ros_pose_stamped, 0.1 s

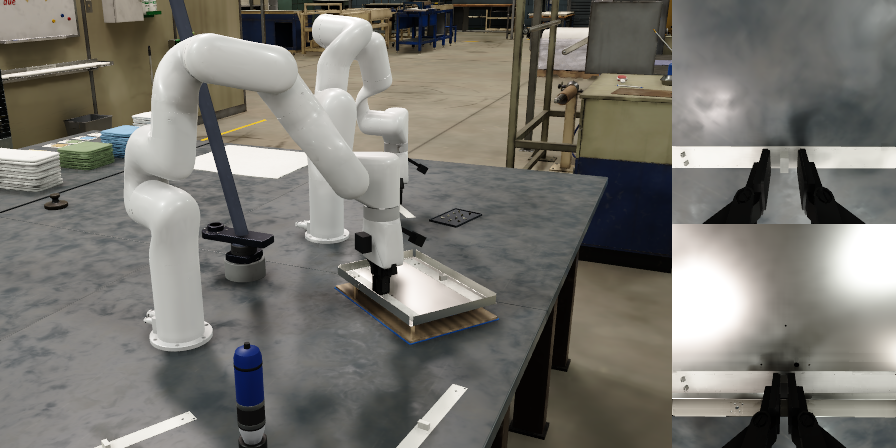R 381 -49 827, 0 0 -100, 81 -59 0, 7. L 123 696 789, 0 0 -100, 66 -75 0, 28. Camera 911 -1338 1432, -42 85 -32, 90 44 -1
right_pose: {position: {x: 0.3813, y: -0.0493, z: 0.8271}, orientation: {x: -0.890, y: -0.455, z: -0.001, w: 0.002}}
right_gripper: {position: 0.0068}
left_pose: {position: {x: 0.1227, y: 0.6958, z: 0.7886}, orientation: {x: 0.936, y: 0.352, z: 0.000, w: 0.001}}
left_gripper: {position: 0.0279}

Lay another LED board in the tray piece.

right_pose: {position: {x: 0.3818, y: -0.0494, z: 0.8268}, orientation: {x: -0.890, y: -0.455, z: -0.001, w: 0.002}}
right_gripper: {position: 0.0002}
left_pose: {position: {x: 0.1227, y: 0.6958, z: 0.7866}, orientation: {x: 0.936, y: 0.352, z: 0.000, w: 0.001}}
